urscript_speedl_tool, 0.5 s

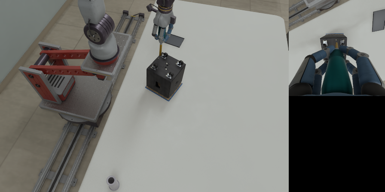R 83 675 763, -1 100 1, 59 0 81, 9, tips 20 -12 145, 18 13 146, -18 6 143, -18 -6 143. Base. Camera 1001, 0 84 54, 100 0 0

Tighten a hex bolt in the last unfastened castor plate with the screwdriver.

speedl(in_tool([-0.006, 0.000, -0.019, 0.00, 0.00, 0.00]), a=5)
rq_move(254)
set_thumb([0.000, 0.000, 0.000])
set_index([0.000, 0.000, 0.000])
set_middle([0.000, 0.000, 0.000])
set_ring([0.000, 0.000, 0.000])
set_base([0.000, 0.000, 0.000])
